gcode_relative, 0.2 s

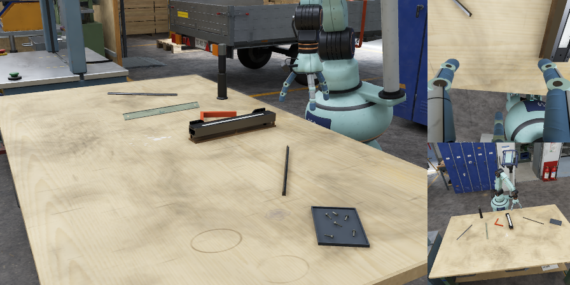R 270 225 115, -1 4 -100, -44 -90 -3, 142, tips 0 -83 146, 71 41 146, -71 41 147. Base. Camera 1171 1345 489, -43 -84 -34, -89 46 -1

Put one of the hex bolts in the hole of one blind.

G91 G1 X0.0 Y0.0 Z0.0 A0.0 B0.0 C0.0 S141.7
M100 (base) 0.0 26.9 0.0
